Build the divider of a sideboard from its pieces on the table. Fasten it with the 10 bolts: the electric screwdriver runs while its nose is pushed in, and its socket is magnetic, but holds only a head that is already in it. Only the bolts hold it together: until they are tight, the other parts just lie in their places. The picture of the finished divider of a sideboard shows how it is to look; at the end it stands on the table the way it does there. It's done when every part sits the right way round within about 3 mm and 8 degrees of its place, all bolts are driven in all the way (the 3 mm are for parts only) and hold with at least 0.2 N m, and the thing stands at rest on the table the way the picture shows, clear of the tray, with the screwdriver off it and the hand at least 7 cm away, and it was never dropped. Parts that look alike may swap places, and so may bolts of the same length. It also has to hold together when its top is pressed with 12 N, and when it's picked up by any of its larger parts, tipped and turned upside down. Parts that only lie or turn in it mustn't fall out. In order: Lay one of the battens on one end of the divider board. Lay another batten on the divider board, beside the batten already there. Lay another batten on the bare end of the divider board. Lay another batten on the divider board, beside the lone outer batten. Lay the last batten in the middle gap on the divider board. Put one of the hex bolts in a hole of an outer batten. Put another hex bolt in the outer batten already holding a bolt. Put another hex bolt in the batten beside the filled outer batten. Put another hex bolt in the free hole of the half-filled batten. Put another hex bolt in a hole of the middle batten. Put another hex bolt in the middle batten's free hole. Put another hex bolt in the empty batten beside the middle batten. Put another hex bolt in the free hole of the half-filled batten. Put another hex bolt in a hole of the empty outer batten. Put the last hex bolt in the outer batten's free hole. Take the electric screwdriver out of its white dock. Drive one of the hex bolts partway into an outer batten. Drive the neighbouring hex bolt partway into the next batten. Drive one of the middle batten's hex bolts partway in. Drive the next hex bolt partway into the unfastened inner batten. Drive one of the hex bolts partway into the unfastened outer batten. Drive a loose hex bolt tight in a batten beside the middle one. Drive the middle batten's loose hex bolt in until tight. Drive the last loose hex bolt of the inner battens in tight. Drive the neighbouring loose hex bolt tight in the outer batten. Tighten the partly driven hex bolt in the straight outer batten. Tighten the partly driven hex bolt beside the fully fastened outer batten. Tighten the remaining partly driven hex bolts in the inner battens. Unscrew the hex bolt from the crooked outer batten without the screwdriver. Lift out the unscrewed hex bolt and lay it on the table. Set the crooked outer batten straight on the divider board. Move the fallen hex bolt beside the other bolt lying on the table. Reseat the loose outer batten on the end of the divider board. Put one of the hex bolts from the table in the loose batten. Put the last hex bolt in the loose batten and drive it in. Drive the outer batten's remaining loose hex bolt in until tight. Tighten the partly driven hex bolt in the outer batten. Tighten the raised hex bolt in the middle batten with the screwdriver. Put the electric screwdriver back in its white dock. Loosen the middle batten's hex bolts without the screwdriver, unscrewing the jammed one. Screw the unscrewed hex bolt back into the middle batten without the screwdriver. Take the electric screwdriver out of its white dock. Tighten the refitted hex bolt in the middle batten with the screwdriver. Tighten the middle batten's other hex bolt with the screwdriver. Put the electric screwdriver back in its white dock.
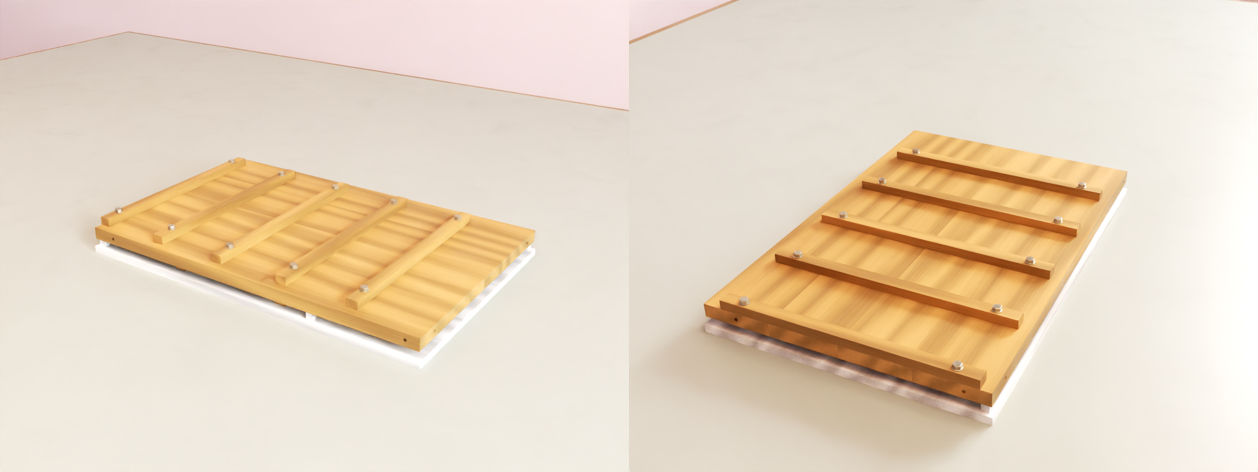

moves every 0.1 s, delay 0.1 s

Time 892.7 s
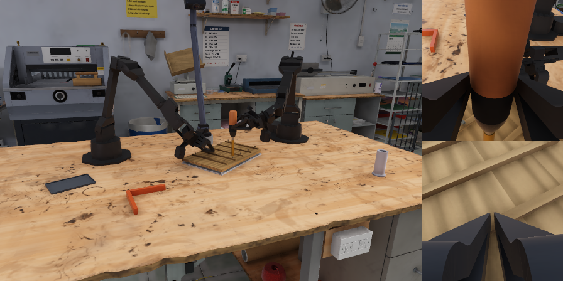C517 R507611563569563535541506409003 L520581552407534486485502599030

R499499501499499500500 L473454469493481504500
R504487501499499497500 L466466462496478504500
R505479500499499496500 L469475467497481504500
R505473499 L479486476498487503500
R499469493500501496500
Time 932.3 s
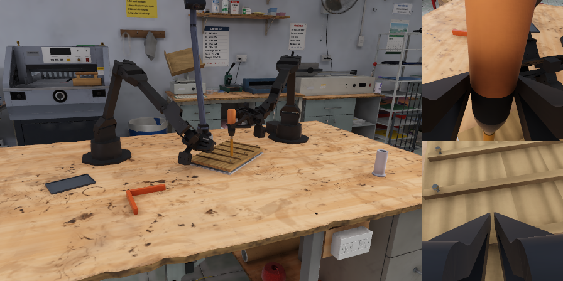C517 R505607552553559561574504432003 L518578540417535457455504589030

R503500498
R502501498498500500500
R501502498498500500500
R501501499
hold
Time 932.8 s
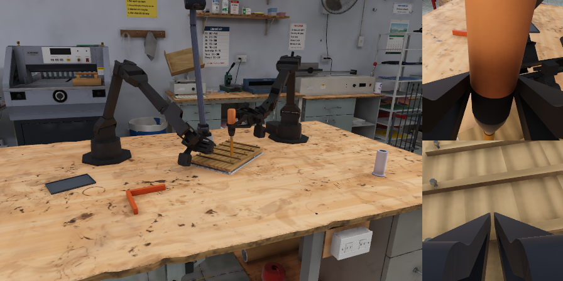C517 R505608552552560561574504433003 L518578540417535457455504589030

hold
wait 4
R501500500
R501502500
R501502500
hold
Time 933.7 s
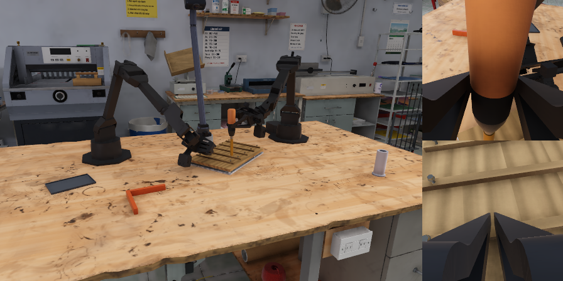C517 R505609552552561560574504433003 L518578540417535457455504589030

hold
hold
hold
hold
R502499500
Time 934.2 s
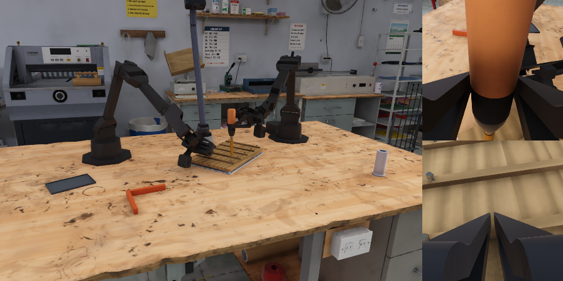C517 R505610552552561560574504433003 L518578540417535457455504589030

R502501500
R502503500
R501503500
hold
hold
hold
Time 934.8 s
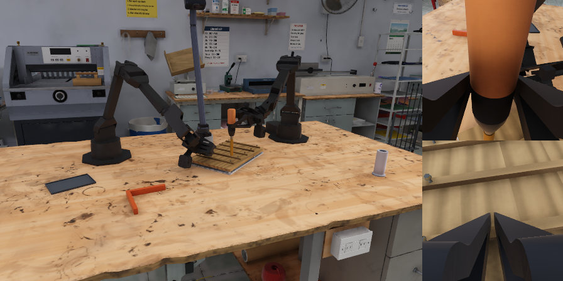C517 R505610552553560560574503432003 L518578540417535457455504589030

hold
hold
hold
hold
L499476501
